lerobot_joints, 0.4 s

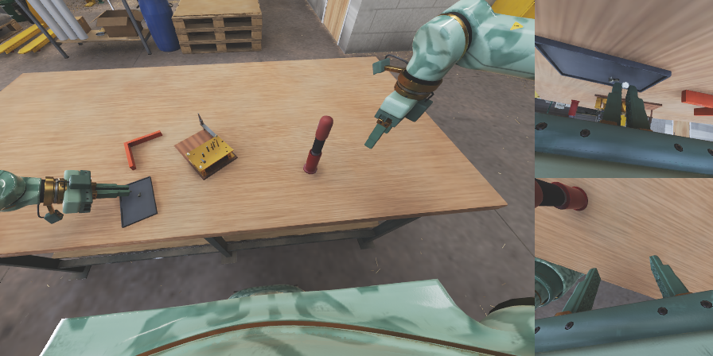R joints 119 62 -108 108 -115 103 -25, 487 -322 183, 1 0 -100, 61 -79 0, 70. L joints 34 79 -47 88 148 -58 108, 470 404 33, 32 -66 -68, 90 43 1, 8. Torso joints 249. Base. Camera 174 -6 509, 54 -5 -84, -9 -100 0
{"right_j1.pos": 118.9, "right_j2.pos": 61.6, "right_j3.pos": -107.5, "right_j4.pos": 107.6, "right_j5.pos": -115.2, "right_j6.pos": 103.0, "right_j7.pos": -24.9, "right_grip.pos": 64, "left_j1.pos": 33.9, "left_j2.pos": 78.9, "left_j3.pos": -47.1, "left_j4.pos": 88.3, "left_j5.pos": 148.1, "left_j6.pos": -58.3, "left_j7.pos": 107.9, "left_grip.pos": 7, "t1.pos": 249.2, "forward.pos": 0.0, "left.pos": 0.0, "turn_left.pos": 0.0}

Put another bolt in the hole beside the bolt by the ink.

{"right_j1.pos": 118.9, "right_j2.pos": 61.6, "right_j3.pos": -107.5, "right_j4.pos": 107.6, "right_j5.pos": -115.2, "right_j6.pos": 102.9, "right_j7.pos": -24.9, "right_grip.pos": 64, "left_j1.pos": 38.9, "left_j2.pos": 78.3, "left_j3.pos": -44.6, "left_j4.pos": 94.1, "left_j5.pos": 138.6, "left_j6.pos": -60.9, "left_j7.pos": 104.8, "left_grip.pos": 0, "t1.pos": 249.3, "forward.pos": 0.0, "left.pos": 0.0, "turn_left.pos": 0.0}
